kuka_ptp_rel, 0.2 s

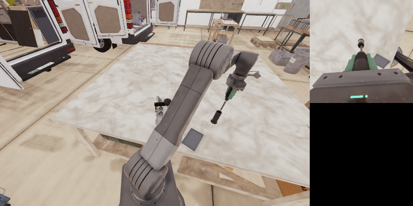R joints 51 50 47 -1 83 -131, 419 -547 270, -1 -1 -100, -98 17 0, 32. Torso joints 449. Base. Camera -86 -14 735, 73 -9 -68, -13 -99 0

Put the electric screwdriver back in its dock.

PTP_REL {A1 -0.10, A2 0.63, A3 1.03, A4 0.00, A5 -1.65, A6 0.12}
GRIP(0.0)
